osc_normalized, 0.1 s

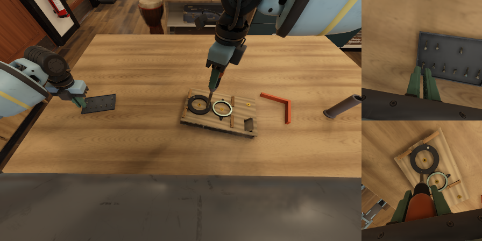R 512 -105 211, 0 1 -100, 86 -51 0, 37. L 543 446 42, -2 16 -99, 9 -98 -16, 8. Base. Camera 198 1 487, 51 1 -86, 1 -100 0

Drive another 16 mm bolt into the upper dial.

[0.000, 0.000, 0.000, 0.000, 0.000, 0.000, 1.00, 0.000, 0.005, -0.023, 0.000, 0.000, 0.000, 0.84, 0.000, 0.000, 0.000]
